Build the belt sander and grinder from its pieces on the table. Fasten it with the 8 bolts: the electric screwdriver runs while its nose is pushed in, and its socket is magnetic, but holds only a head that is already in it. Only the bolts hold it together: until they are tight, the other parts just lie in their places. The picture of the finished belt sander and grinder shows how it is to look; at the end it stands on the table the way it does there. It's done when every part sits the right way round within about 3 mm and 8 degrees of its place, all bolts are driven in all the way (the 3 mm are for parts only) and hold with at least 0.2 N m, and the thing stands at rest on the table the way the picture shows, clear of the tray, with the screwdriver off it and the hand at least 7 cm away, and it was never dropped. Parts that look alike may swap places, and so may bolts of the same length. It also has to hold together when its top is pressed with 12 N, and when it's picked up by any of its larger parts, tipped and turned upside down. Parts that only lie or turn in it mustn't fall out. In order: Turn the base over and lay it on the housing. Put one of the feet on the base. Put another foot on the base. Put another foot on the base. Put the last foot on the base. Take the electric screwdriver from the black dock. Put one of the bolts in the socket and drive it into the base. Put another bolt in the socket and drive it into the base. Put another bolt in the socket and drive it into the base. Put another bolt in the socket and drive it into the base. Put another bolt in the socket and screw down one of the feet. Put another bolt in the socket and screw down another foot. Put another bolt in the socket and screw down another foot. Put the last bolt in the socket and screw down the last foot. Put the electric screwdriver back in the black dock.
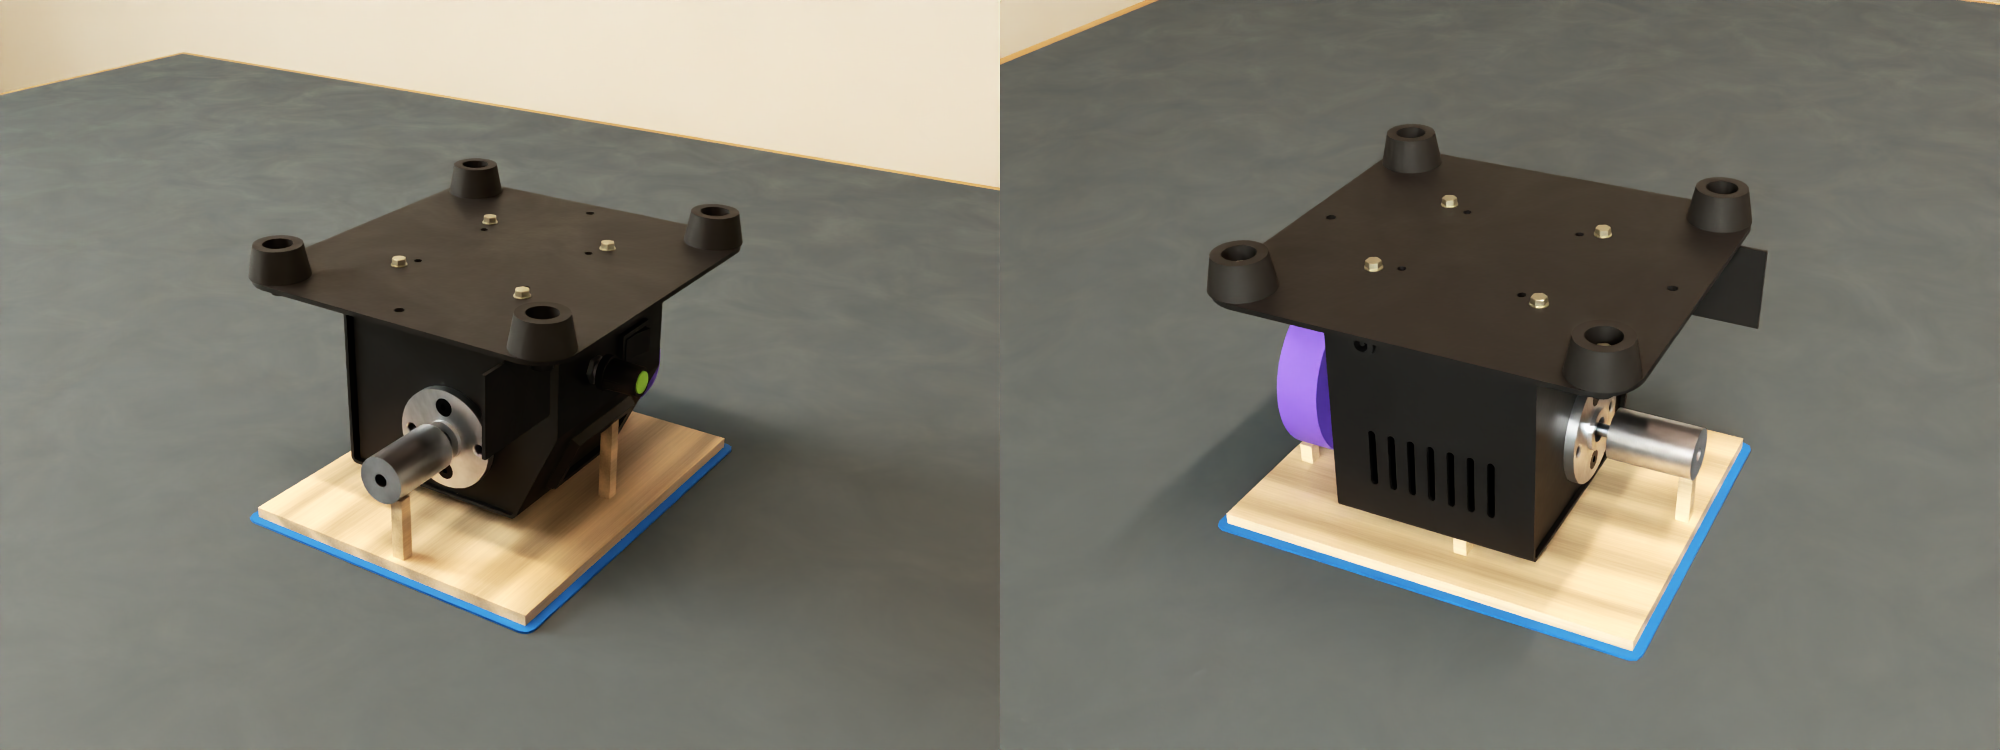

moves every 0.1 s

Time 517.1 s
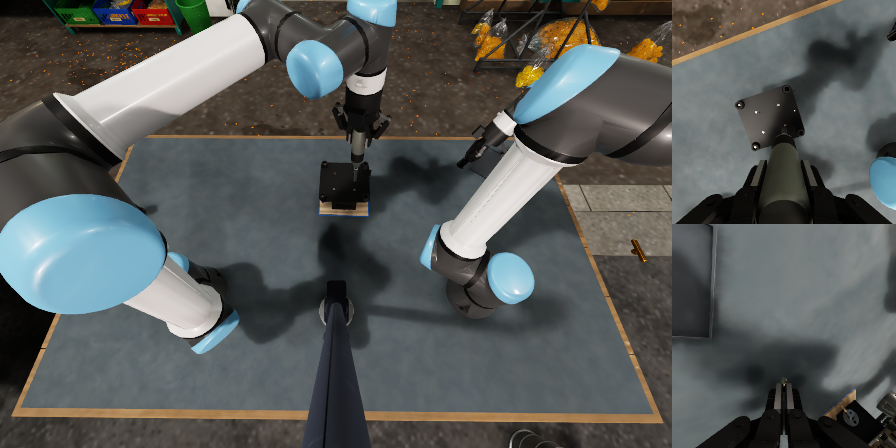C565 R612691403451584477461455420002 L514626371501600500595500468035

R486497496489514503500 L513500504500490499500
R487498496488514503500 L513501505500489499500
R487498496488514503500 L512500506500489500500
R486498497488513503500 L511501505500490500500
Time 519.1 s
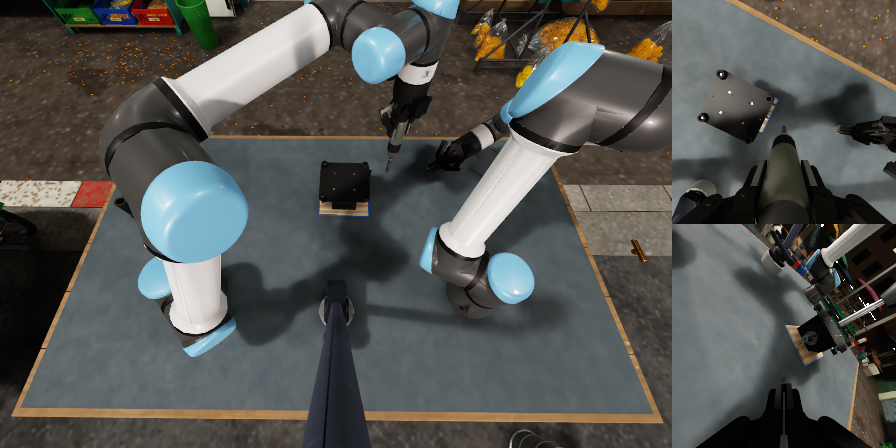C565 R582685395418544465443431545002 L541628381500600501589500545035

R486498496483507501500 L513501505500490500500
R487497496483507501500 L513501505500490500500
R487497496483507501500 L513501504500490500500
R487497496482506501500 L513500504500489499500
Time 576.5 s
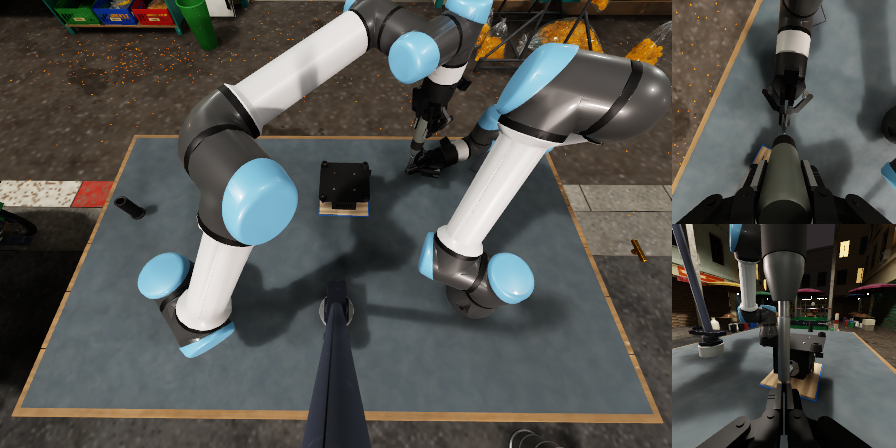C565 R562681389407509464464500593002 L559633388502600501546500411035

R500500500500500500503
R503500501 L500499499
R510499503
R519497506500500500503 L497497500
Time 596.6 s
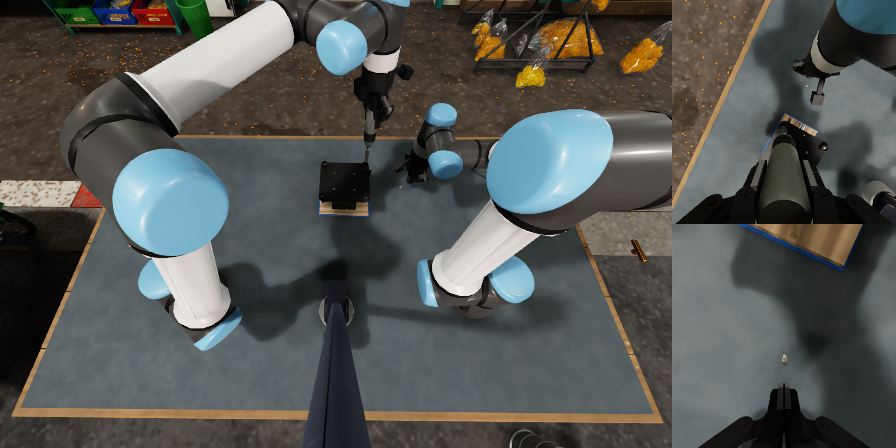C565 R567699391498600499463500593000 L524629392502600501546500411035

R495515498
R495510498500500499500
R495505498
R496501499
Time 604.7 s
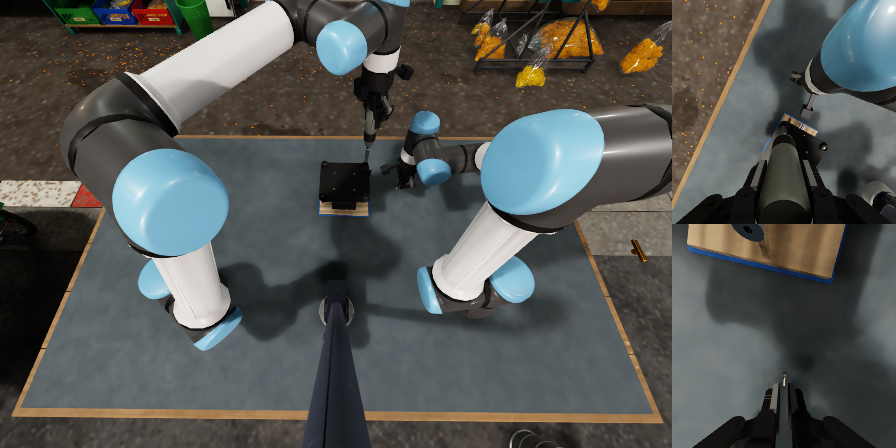C565 R559702388500600499482501598008 L524629392502600501546500411035

R499502501501505500500
hold
R500500500
hold
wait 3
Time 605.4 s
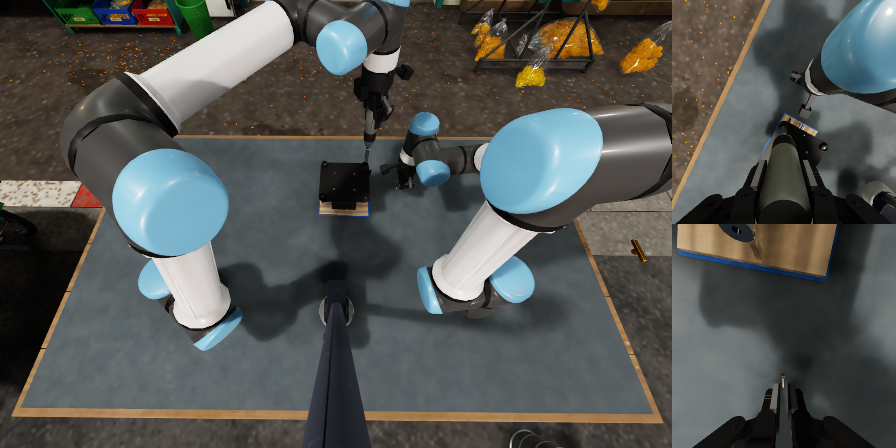C565 R559703389500600500485500599008 L524630392502600501546500411035

R501500500
hold
R499501500
hold
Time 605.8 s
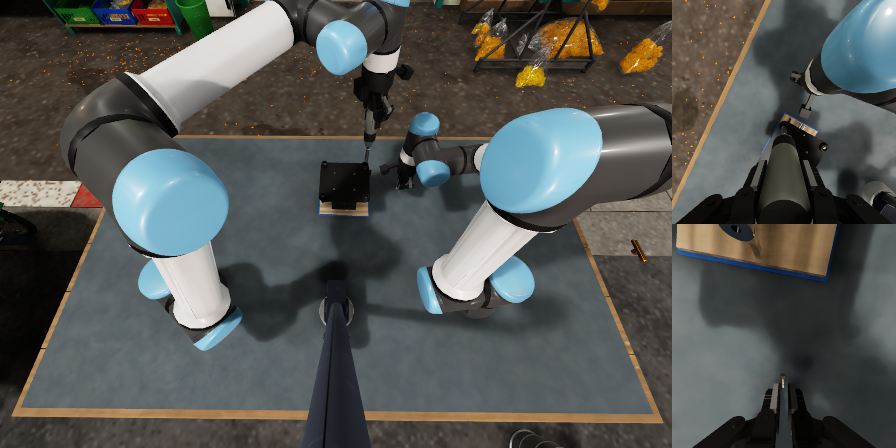C565 R559703389500600500485500599008 L524630392502600501546500411035

R500502500
hold
R500502499
hold
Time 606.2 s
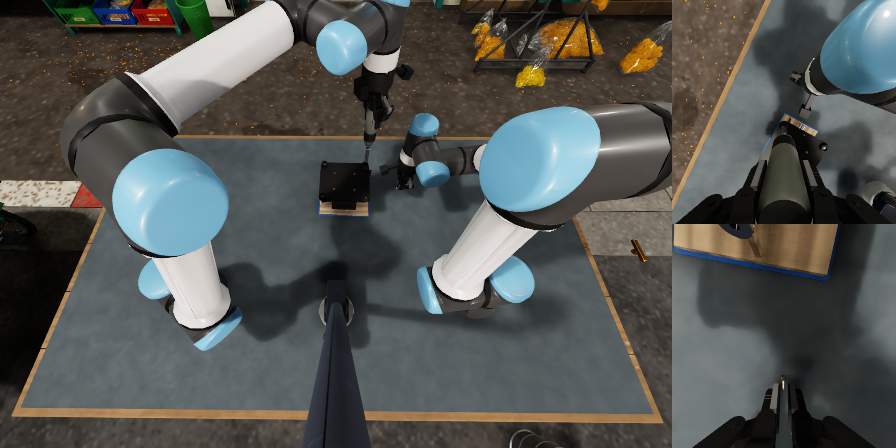C565 R559704388500600500485500599008 L524630392502600501546500411035

R500502500
hold
R500501500
R500501500
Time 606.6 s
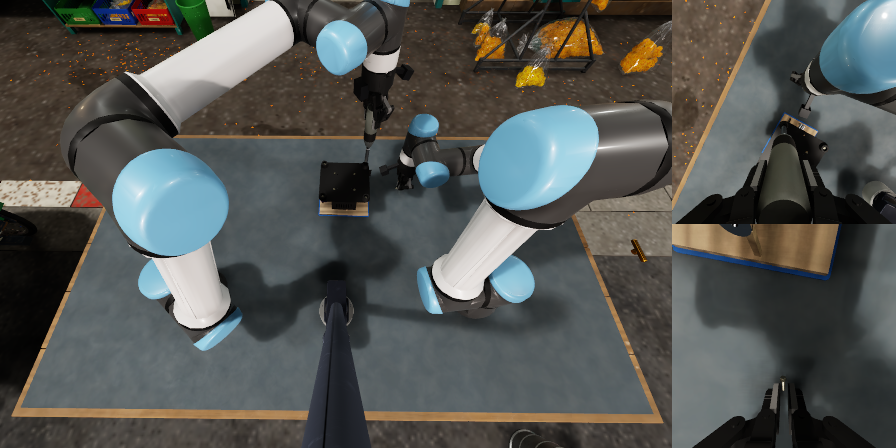C565 R559704388500600500485500599008 L524630392502600501546500411035

hold
R500502500
hold
R500502500
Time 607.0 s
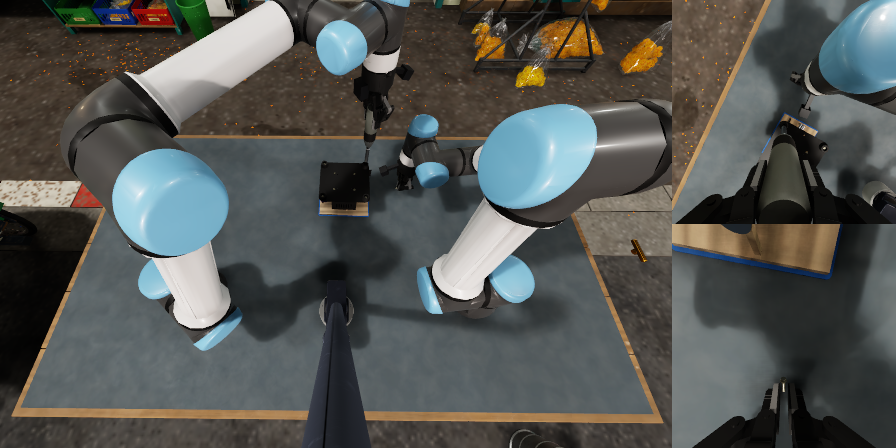C565 R559705388500600500485500599008 L524630392502600501546500411035

hold
R500500500
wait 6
R500500500500500500492
hold
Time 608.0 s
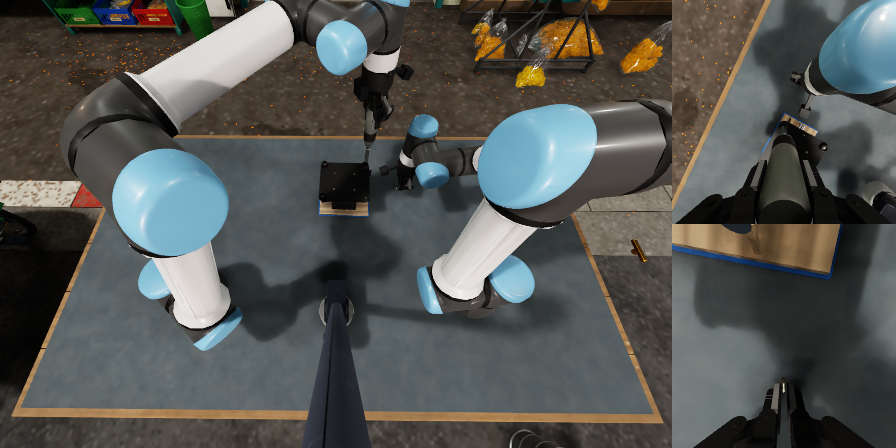C565 R559704388500600500485500599002 L524630392502600501546500411035

hold
hold
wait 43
R500496500 L502497500500497500500
R500488500 L505495499500492500500
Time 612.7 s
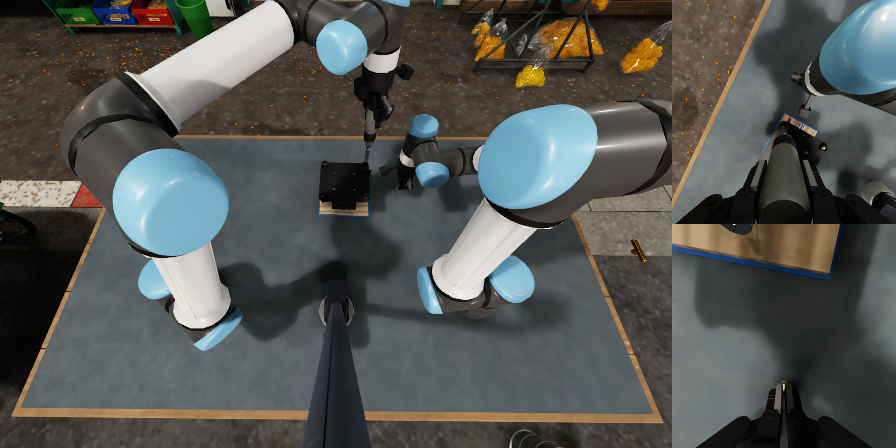C565 R559704388500600500485500599002 L524629392502600501548500412035

R500481500499499504500 L508493498500487500500
R500478500497499508500 L510492498500483500500
R500481499495498512500 L511492498500482500500
R500488500494498515500 L512493498500482500500
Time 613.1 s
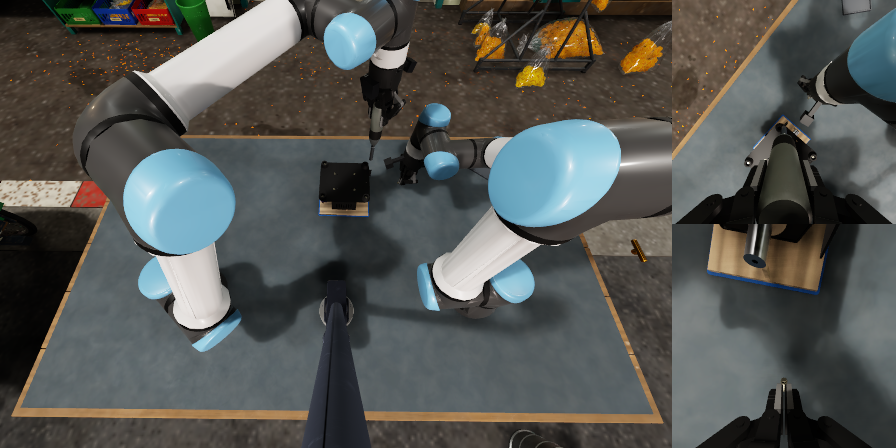C565 R559696388490599497483501599002 L528626392502600501567500426035

R501494500494498517500 L512493499499481500500
R501495501494497517500 L511493499499481500500
R500495501494497517500 L510494499500482500500
R500495500494497517500 L510495498500482500500
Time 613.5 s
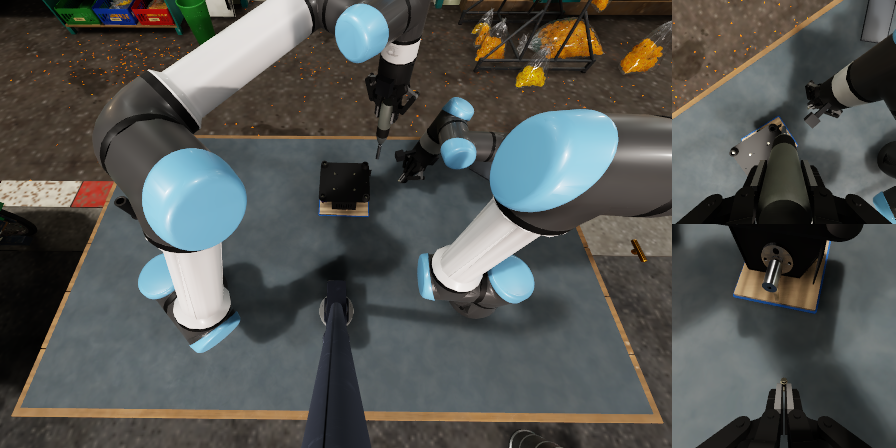C565 R559693388469595489479505598002 L532624391501600500583499444035

R501495500494498517500 L511496498500482500500
R501494499494498517500 L512497499500482500500
R501494500495498517500 L511496499500482500500
R502493501495498518500 L511497499500481500500
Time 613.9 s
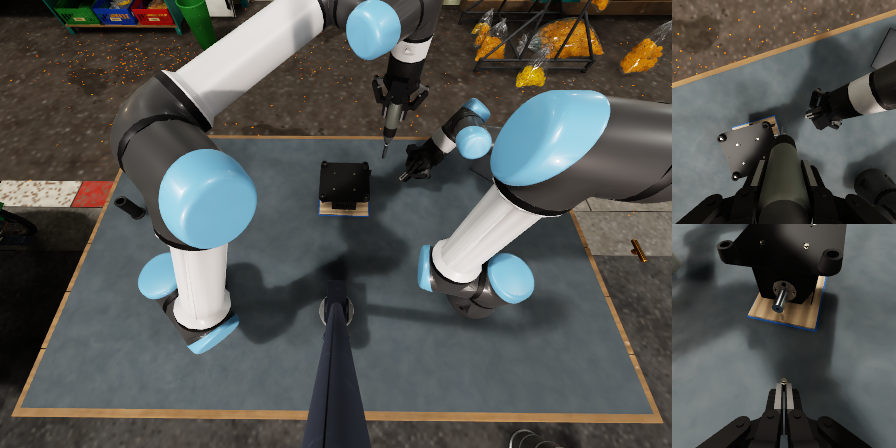C565 R560690388445581480474506596002 L538623390501600501596499473035

R502494500494498518500 L512498498500481499500
R501494501495498517500 L512499498500482500500
R501494501495497517500 L512500498500482500500
R502494500495498517500 L511500499500482500500
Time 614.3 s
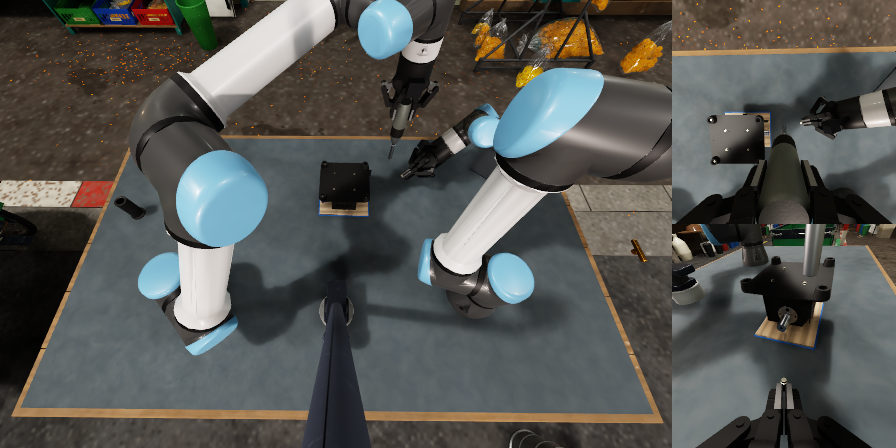C565 R560687389427563473470506595002 L543623390500600501600500500035

R502494499495498518500 L510499499500481500500
R502494500495498518500 L510501499500482500500
R502495500495498518500 L511502499500482500500
R501495500495498518500 L511502499500482500500
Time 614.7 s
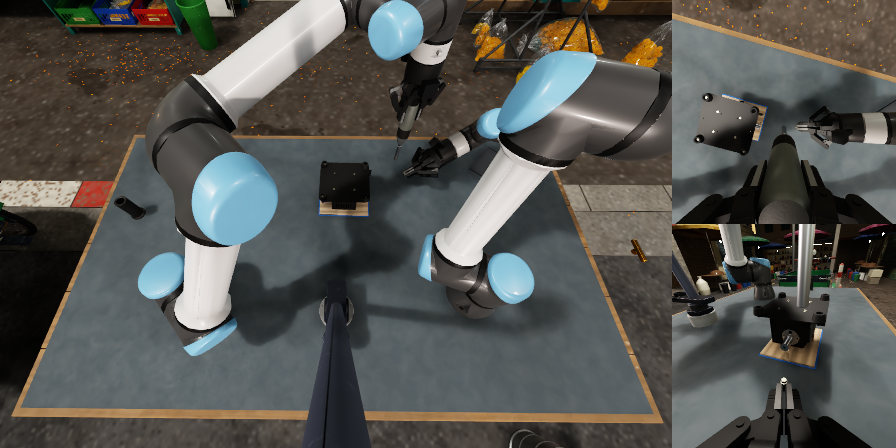C565 R561685388414540468466504594002 L547623389500600500596500528035

R501494501495498518500 L511503499500481500500
R502494501495498517500 L511503499500481500500
R502494500496499516500 L511504499500482500500
R501495500497499513500 L511506500500482500500
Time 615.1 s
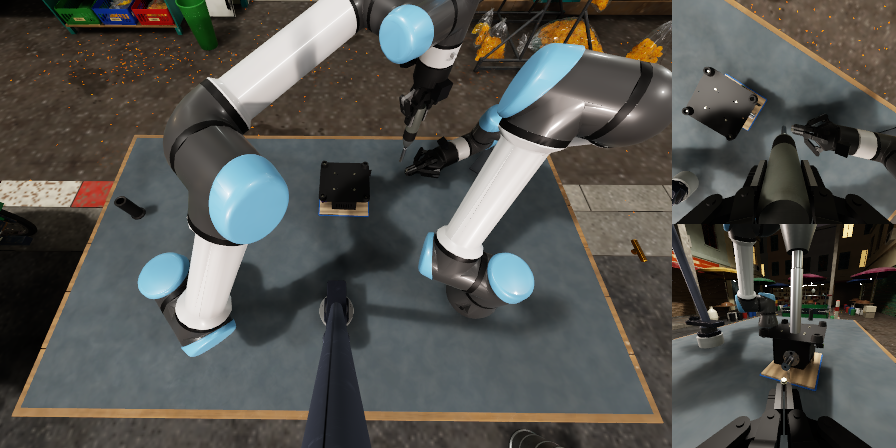C565 R562682389408516465464501593002 L552625389500600500584500554035

R501497500498499509500 L512506499501482500500
L512507498501482500500
L512506497500482499500
L511506499500482499500
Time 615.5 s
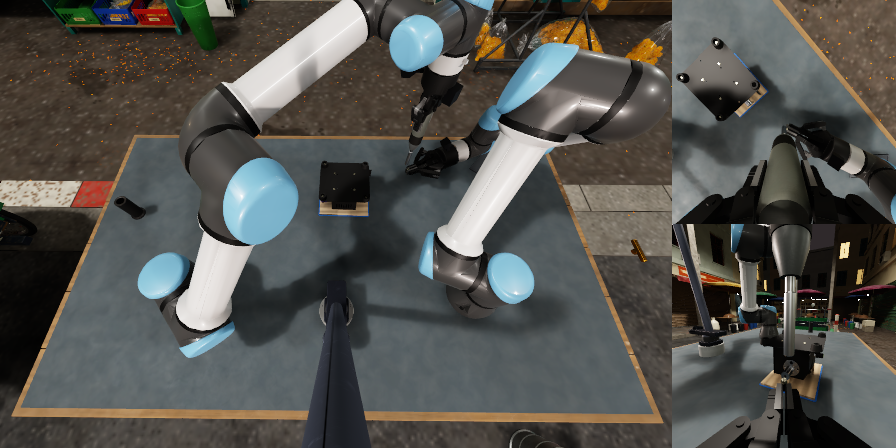C565 R562681389407508464464500593002 L557628388500600501566500575035

L508507500500486500500
L505508499500492500500
L503507499500496500500
hold
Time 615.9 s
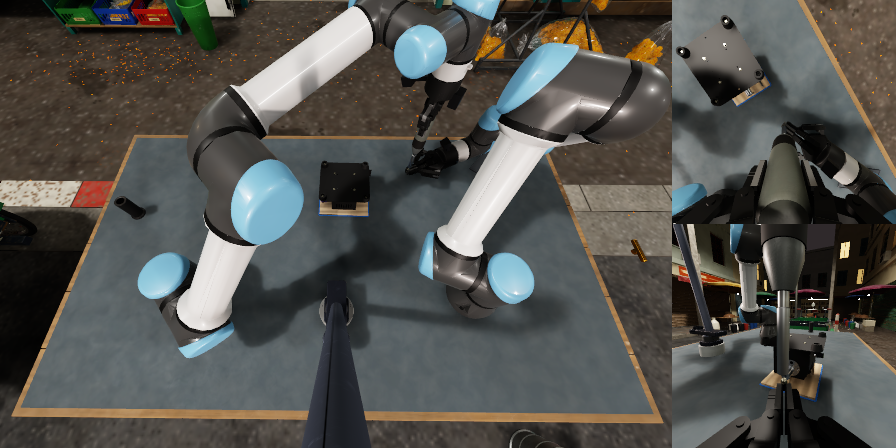C565 R562681389407508464463500593002 L560632388500600500554500584035

hold
hold
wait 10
L500502500
L500504500
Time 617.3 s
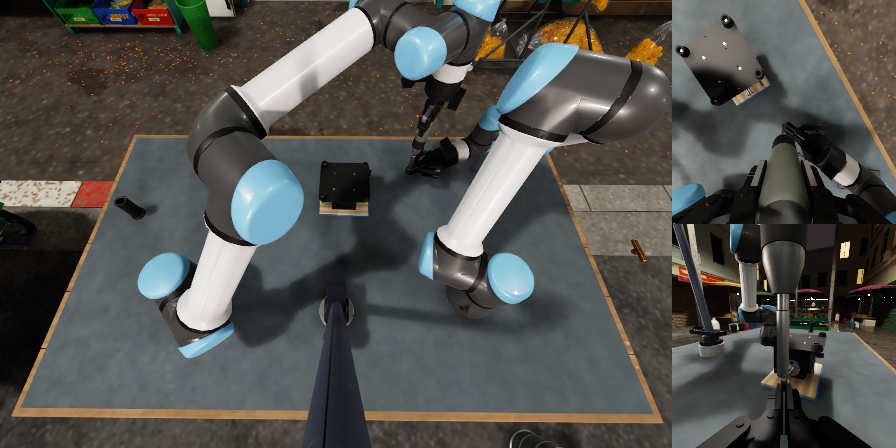C565 R562681389407508464463500593002 L560633388500600500554500584035

L500504500
L500501500
L499502499
hold
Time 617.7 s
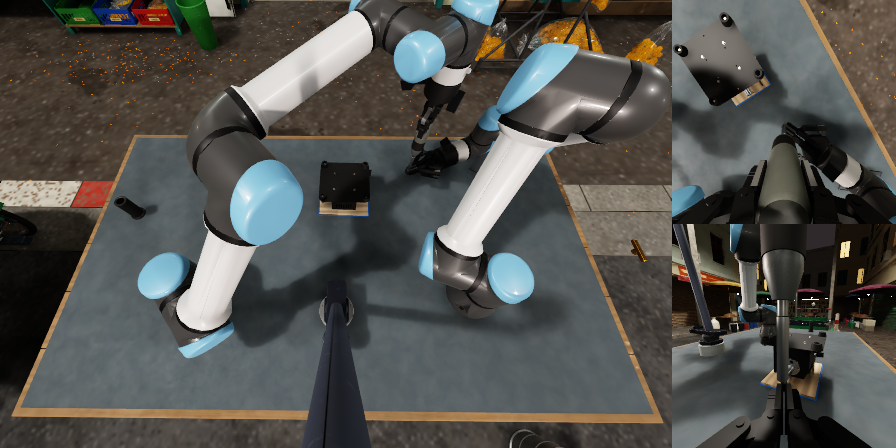C565 R562681389407509464463500593002 L560634388500600500554500584035

L501501499
L502501499
L502501501
L501501502
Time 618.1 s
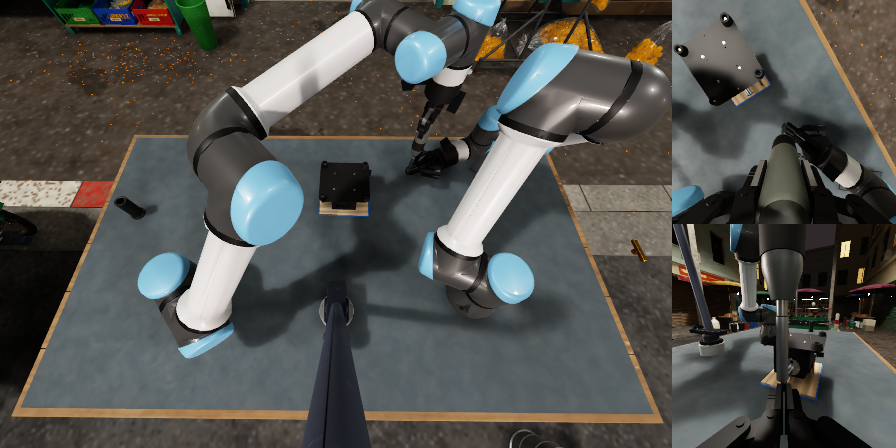C565 R562681389407509464463500593002 L560634388499600501554500584035

L500501503
L498501503
L497501501
L497500499
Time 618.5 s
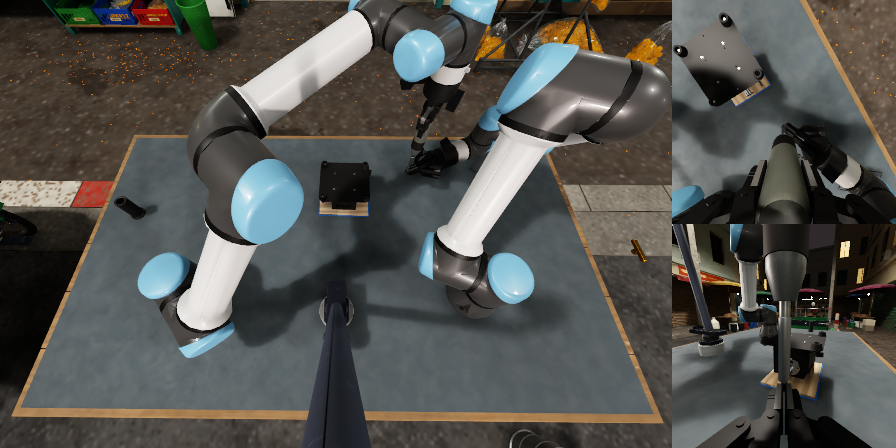C565 R562681389407509464463500593002 L560634388500600500554500584035

L499500497
L501501497
L503500498
L503500500
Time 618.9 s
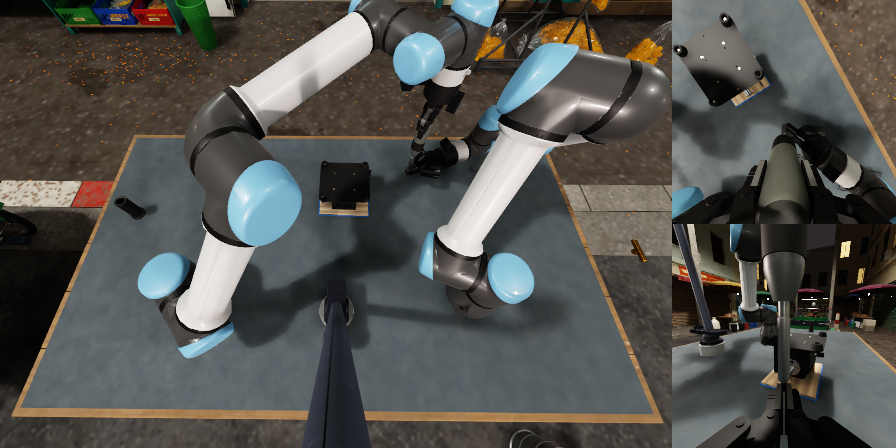C565 R562681389407509463463500593002 L560634388500600501554499584035

L502500501
hold
hold
L500500500500503499500
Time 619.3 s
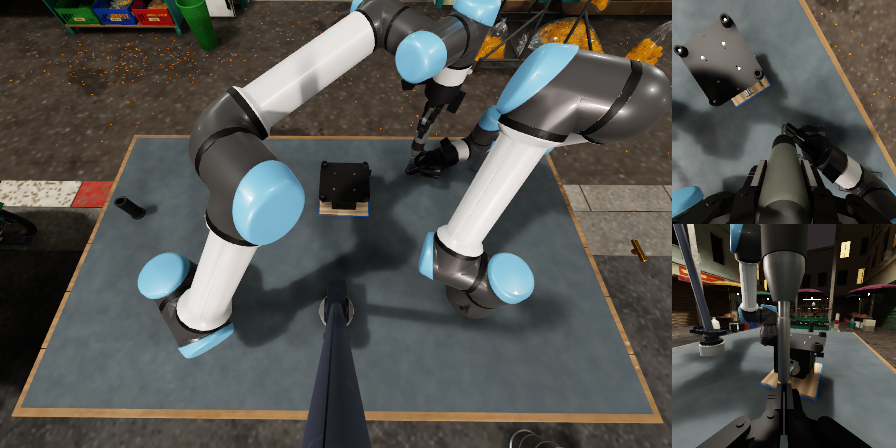C565 R562681389407509463463500593002 L560634388499600501554500584035

L500500499500519499500
L500500499499536499500
L501499499499545500500
L500499499499546500500
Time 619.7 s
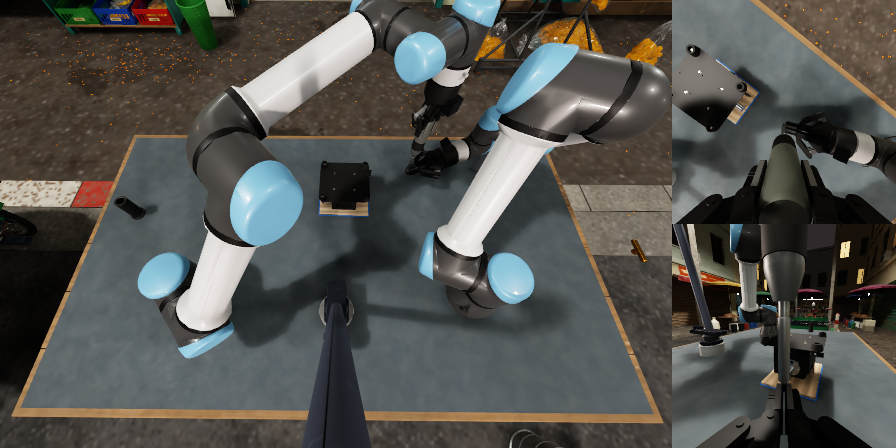C565 R562681389407509464463500593002 L560634388499600501586500552035

L500499499499546499500
L499499500499546499500
L500499500499546500500
L500499500499546500500
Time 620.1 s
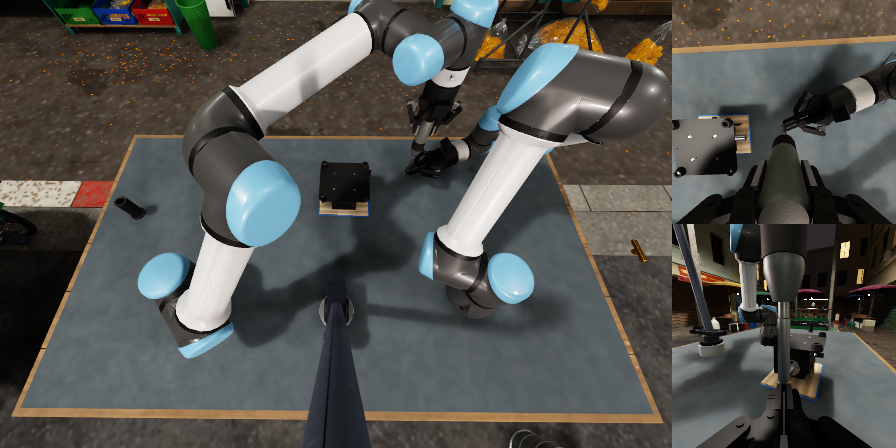C565 R562681389407509464463500593002 L560634388500600502599500485035

L499500500499546500500
L499500500499546499500
L500501500499546499500
L500501500500543500500
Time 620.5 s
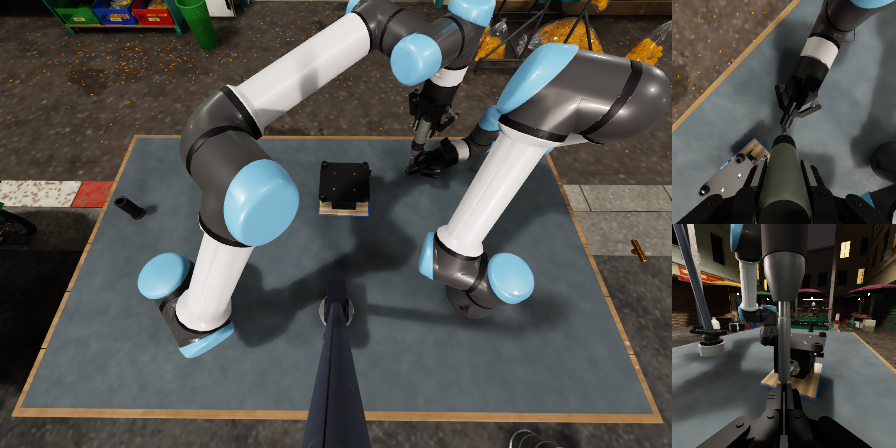C565 R562681389407509463463500593002 L560634388501600501566500425035

L500500500500527500500
hold
hold
L500499500
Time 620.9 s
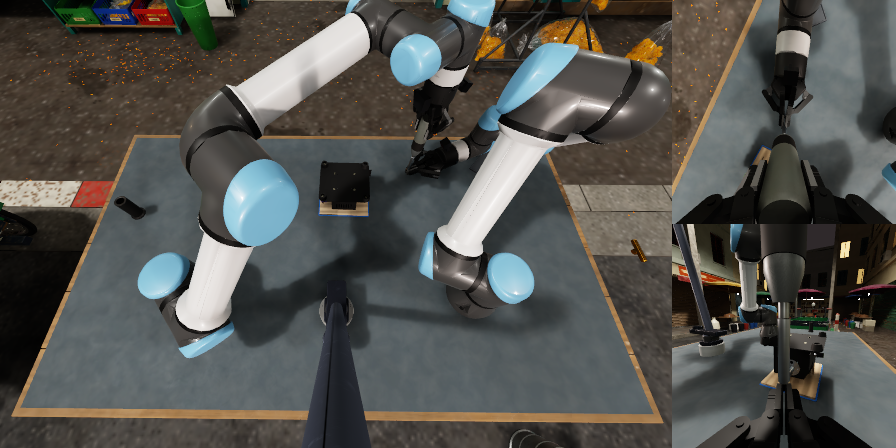C565 R562681389407509464463500593002 L560634388502600501546500411035

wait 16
L500498500
L500497500
R500499500500500498500 L499496500
R500499500501500495500
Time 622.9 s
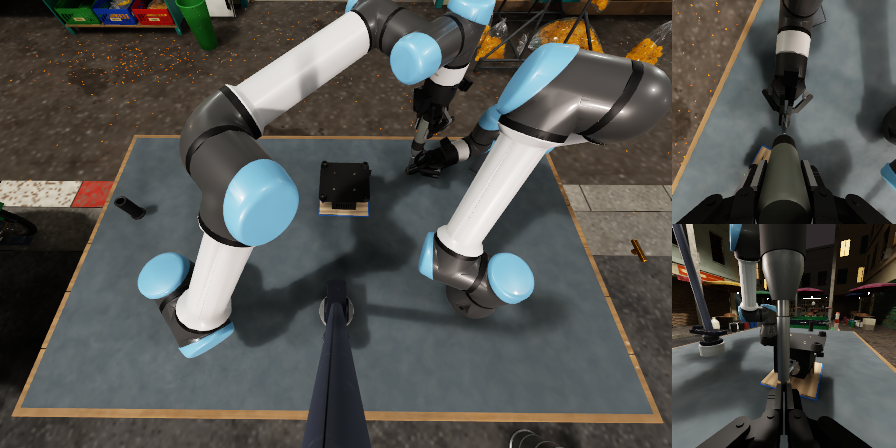C565 R562681389407509464463500593002 L559633388502600501546500411035

R501499501503500493500 L500498500
R501499501504500492500
R501499500503500494500
R500500500501500497500
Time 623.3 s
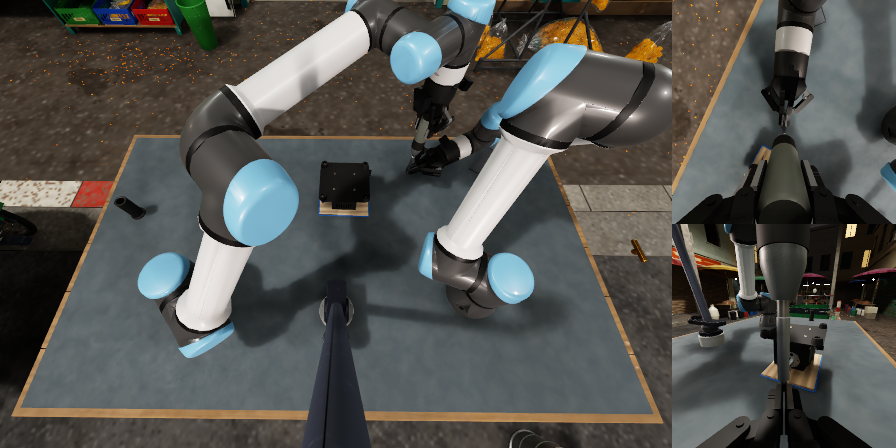C565 R562681389409520464463500593002 L560633388502600501546500411035

hold
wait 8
L500500501
L500501501
L500502501
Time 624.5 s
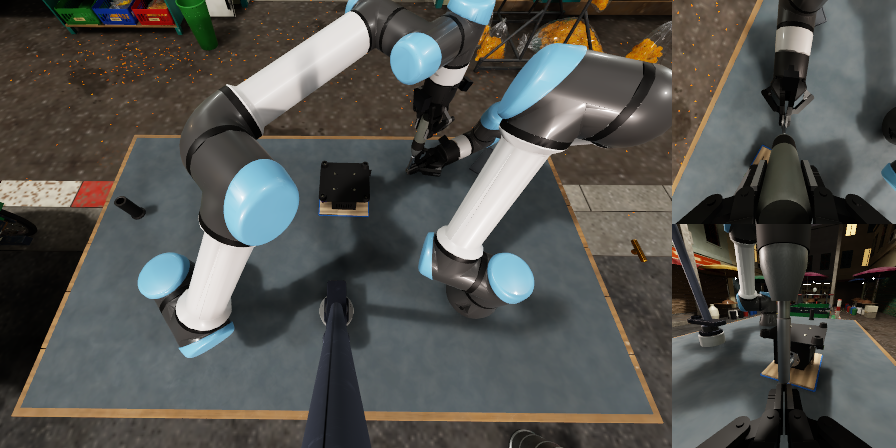C565 R562681389409520464463500593002 L560634388502600501546500411035

L500502500
L499501499
R500499500 L499500498
L501499498
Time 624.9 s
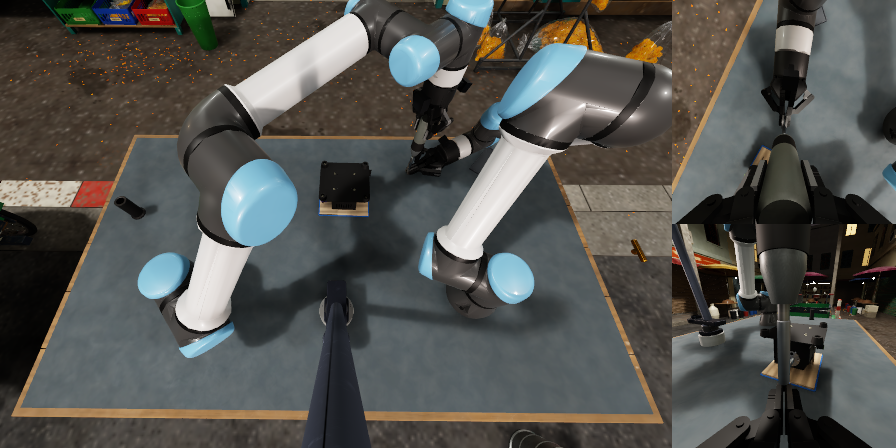C565 R562681389409521464463500593002 L559634388502600501546500411035

L503499499
L503500501
L501500502
L499499503
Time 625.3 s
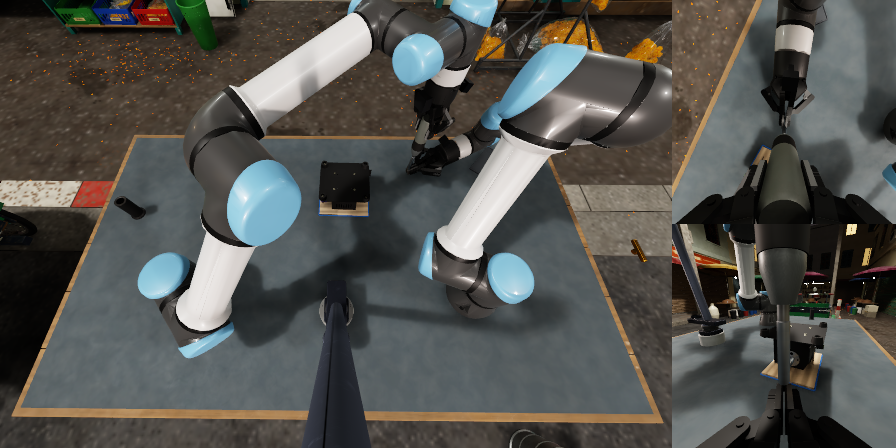C565 R562681389409521464463500593002 L560634388501600501546501411035

L498499502
L497499500500500499500
L497499499
L498499497
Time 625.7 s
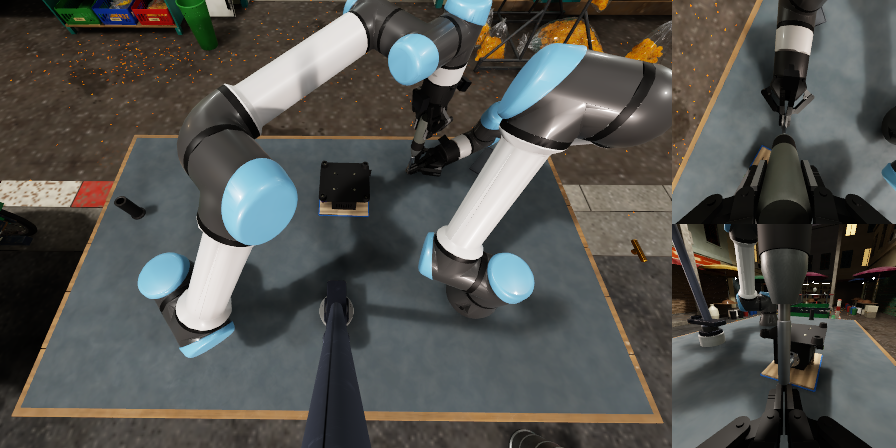C565 R562681389409520464463500593002 L559634388503600501546499411035

L501500497
L502499498
L503499500
hold
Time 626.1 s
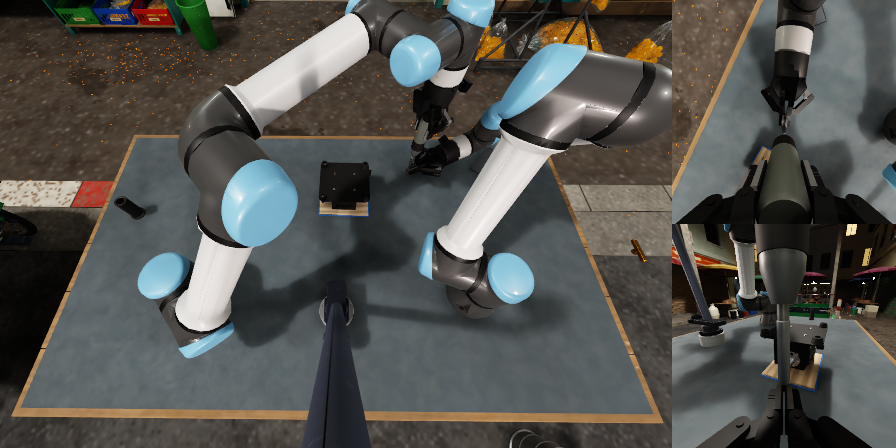C565 R562681389409521464463500593002 L559634388502600502546501411035

L500499501
hold
L499499500499491499500
L500499500500473500500
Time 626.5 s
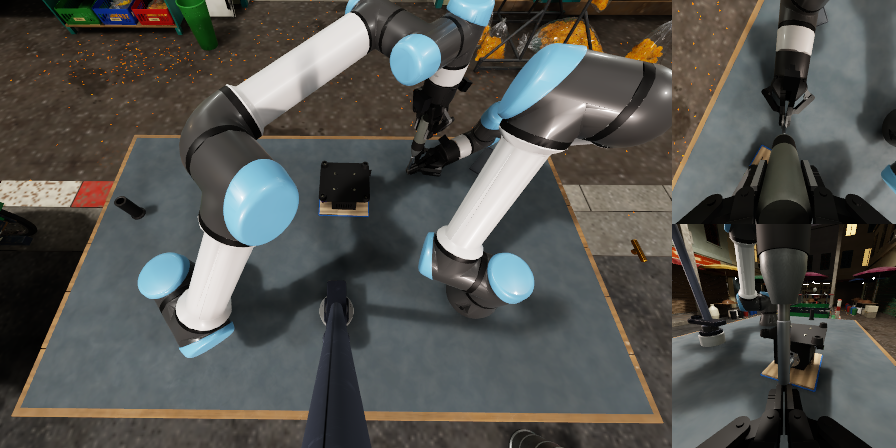C565 R562681389409520464463500593002 L560634388502600501548500412035

L501500500500459500500
L501500500500454500500
L501500500500454499500
L501500500500454499500
